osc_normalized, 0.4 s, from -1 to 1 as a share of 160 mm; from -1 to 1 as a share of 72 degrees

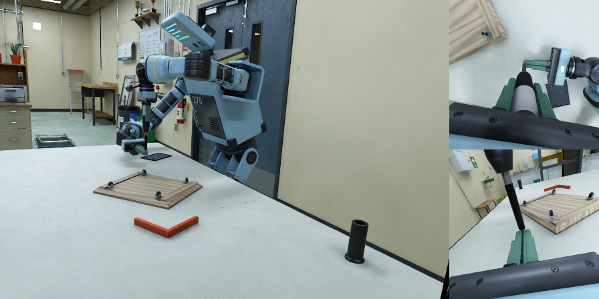R 449 88 78, -17 97 -16, 98 18 0, 2. L 447 96 236, 0 1 -100, -1 -100 -1, 31. Base. Camera 966 1506 419, -55 -81 -20, -83 55 6

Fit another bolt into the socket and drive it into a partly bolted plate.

[0.000, 0.000, 0.000, 0.000, 0.000, 0.000, 1.00, 0.021, 0.018, -0.005, 0.000, 0.000, 0.000, 0.99, 0.000, 0.000, 0.000]
